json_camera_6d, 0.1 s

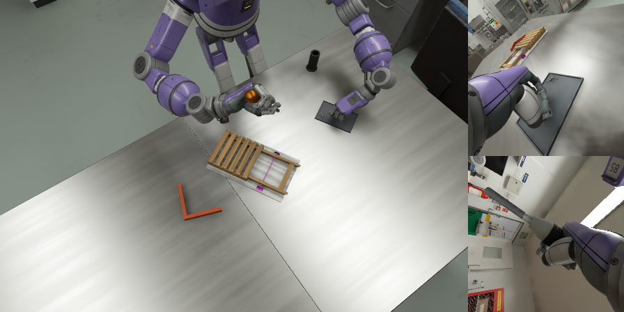R 107 -113 842, 71 55 -44, 53 -83 -18, 0, tips 36 65 102, 20 37 70, 6 35 69, -9 32 63. L 411 -157 1292, -5 45 89, 91 -35 23, 0, tips 18 -41 106, 20 -53 107, 7 -45 63, -10 -43 56. Base. Camera 1100, -3 -45 -89
{"right": {"position": [0.107, -0.113, 0.842], "rotation": [0.463, 0.108, 0.880, 0.531, -0.828, -0.178], "gripper": 0.000, "thumb": [0.036, 0.065, 0.102], "index": [0.020, 0.037, 0.070], "middle": [0.006, 0.035, 0.069], "ring": [-0.009, 0.032, 0.063]}, "left": {"position": [0.411, -0.157, 1.292], "rotation": [-0.419, -0.819, 0.392, 0.907, -0.353, 0.232], "gripper": 0.000, "thumb": [0.018, -0.041, 0.106], "index": [0.020, -0.053, 0.107], "middle": [0.007, -0.045, 0.063], "ring": [-0.010, -0.043, 0.056]}, "base": [0.000, 0.000, 0.000]}

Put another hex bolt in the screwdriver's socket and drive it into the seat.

{"right": {"position": [0.107, -0.113, 0.842], "rotation": [0.460, 0.105, 0.881, 0.533, -0.827, -0.180], "gripper": 0.000, "thumb": [0.034, 0.070, 0.098], "index": [0.021, 0.046, 0.055], "middle": [0.006, 0.045, 0.056], "ring": [-0.010, 0.044, 0.053]}, "left": {"position": [0.411, -0.157, 1.293], "rotation": [-0.420, -0.819, 0.391, 0.906, -0.354, 0.231], "gripper": 0.000, "thumb": [0.018, -0.046, 0.103], "index": [0.020, -0.048, 0.104], "middle": [0.007, -0.045, 0.062], "ring": [-0.010, -0.043, 0.056]}, "base": [0.000, 0.000, 0.000]}
